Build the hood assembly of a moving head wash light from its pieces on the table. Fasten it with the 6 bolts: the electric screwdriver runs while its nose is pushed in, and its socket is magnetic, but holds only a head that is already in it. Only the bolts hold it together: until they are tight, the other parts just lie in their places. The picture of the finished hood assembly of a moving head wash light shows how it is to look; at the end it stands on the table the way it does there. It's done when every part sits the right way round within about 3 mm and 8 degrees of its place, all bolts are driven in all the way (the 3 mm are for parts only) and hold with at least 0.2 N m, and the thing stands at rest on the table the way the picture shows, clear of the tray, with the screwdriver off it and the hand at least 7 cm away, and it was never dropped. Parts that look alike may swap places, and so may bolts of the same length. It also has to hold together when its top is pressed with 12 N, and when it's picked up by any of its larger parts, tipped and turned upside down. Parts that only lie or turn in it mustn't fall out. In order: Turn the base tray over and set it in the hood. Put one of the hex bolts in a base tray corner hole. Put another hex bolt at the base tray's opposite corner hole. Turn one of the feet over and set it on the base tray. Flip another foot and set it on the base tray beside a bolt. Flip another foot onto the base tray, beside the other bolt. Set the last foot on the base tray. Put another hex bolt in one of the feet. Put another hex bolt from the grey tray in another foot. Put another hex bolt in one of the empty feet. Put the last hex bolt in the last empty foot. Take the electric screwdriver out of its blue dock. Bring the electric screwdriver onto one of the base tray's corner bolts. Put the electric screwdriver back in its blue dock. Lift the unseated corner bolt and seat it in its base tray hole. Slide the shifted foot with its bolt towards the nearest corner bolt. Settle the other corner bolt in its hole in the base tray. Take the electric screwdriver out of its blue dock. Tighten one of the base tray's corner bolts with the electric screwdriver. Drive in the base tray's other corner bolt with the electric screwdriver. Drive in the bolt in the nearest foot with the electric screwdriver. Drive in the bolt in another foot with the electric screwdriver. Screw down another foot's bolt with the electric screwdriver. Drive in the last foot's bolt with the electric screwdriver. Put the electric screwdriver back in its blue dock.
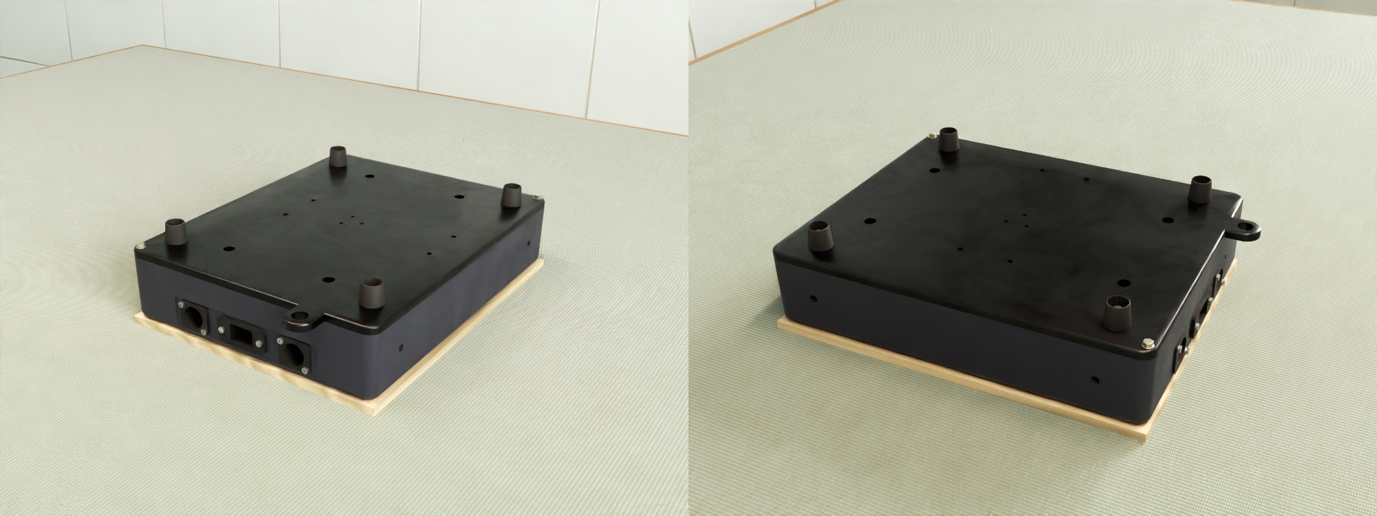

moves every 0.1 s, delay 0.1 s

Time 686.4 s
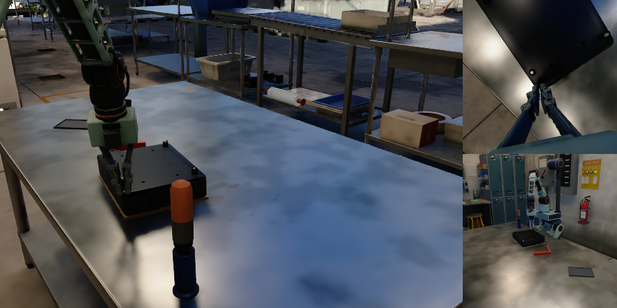C522 R440610473498598517598499517004e433481397

R500500500500500500500
R501500500500511503500
R501500500499515504500
R501500500499516504500
R501500500500516504500
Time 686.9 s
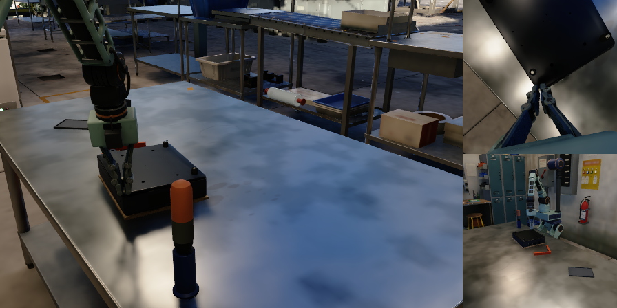C522 R440610473497598517599500517004e433482397

R501500500500515504500
R501499500499515504500
R500499500499512502500
R500499500500500499500
R500499500500489497500
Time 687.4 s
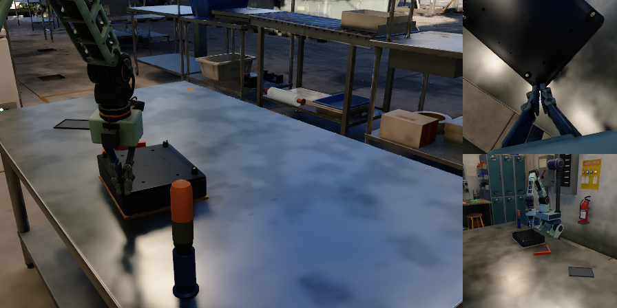C522 R440610473495598517599507489004e433482398

R500499500500485496500
R499499499501486496500
R500499499501492497500
R500499500
hold
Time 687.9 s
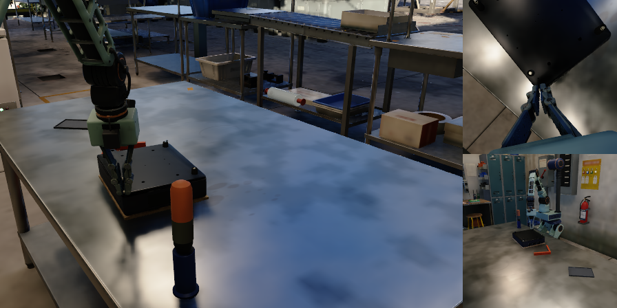C522 R440610473497598518600501509004e432481397

hold
hold
hold
hold
hold
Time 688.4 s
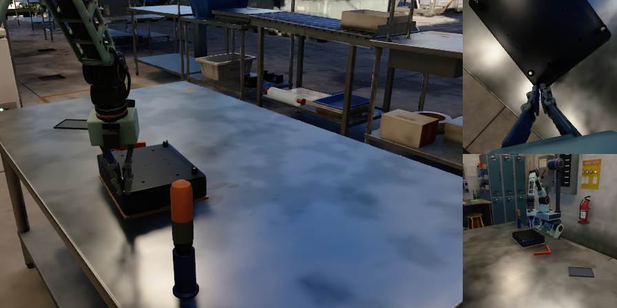C522 R440610473498598518600501509004e432481397

hold
hold
hold
hold
hold
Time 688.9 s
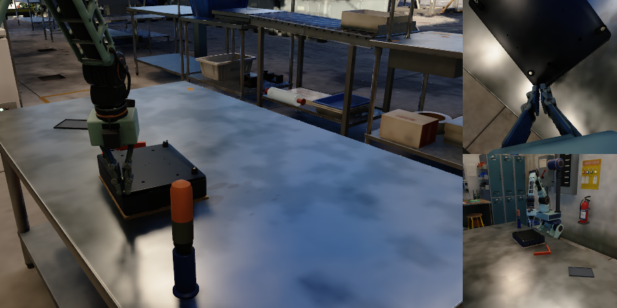C522 R440610473498598518600501509004e432481397

hold
hold
hold
hold
hold
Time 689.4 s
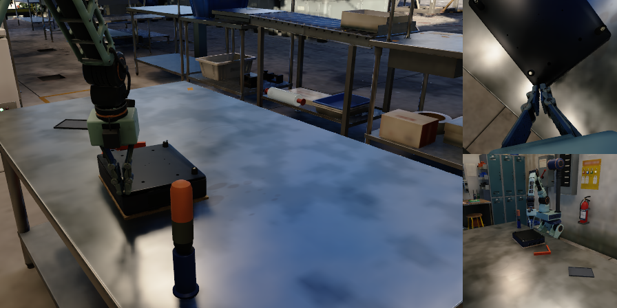C522 R440610473498598518600501509004e432481397

hold
hold
hold
hold
hold
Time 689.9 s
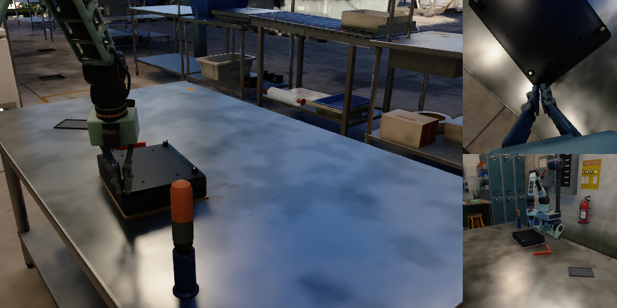C522 R440610473498598518600501509004e432481397

hold
hold
hold
hold
hold
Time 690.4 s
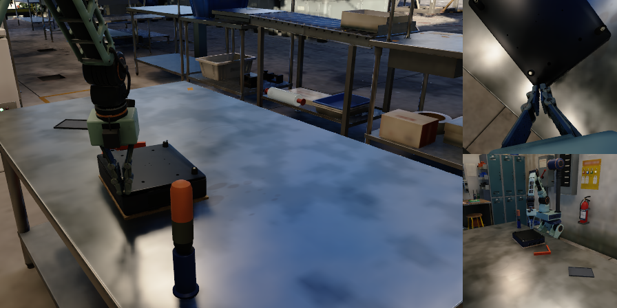C522 R440610473498598518600501509004e432481397

hold
hold
hold
hold
hold
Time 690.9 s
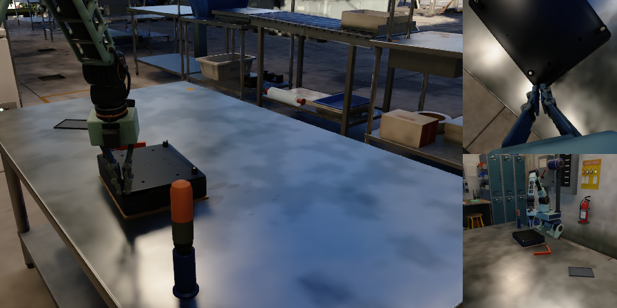C522 R440610473498598518600501509004e432481397

hold
hold
hold
hold
hold
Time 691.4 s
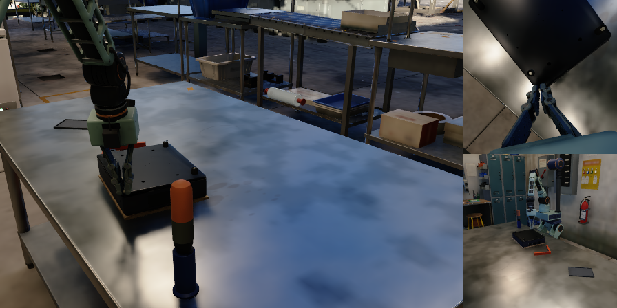C522 R440610473498598518600501509004e432481397

hold
hold
hold
hold
hold
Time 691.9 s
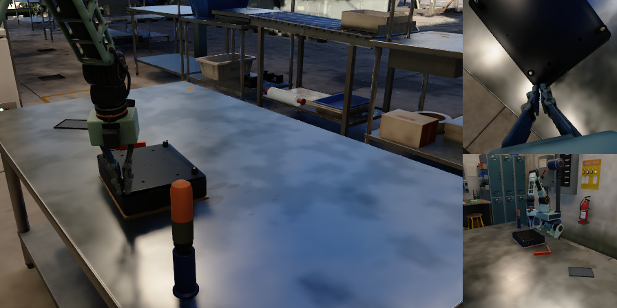C522 R440610473498598518600501509004e432481397

hold
hold
hold
hold
hold
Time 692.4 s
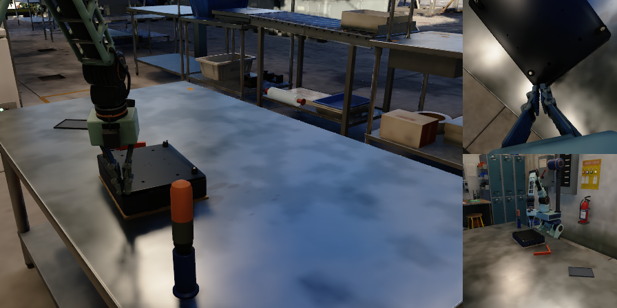C522 R440610473498598518600501509004e432481397

hold
hold
hold
hold
hold
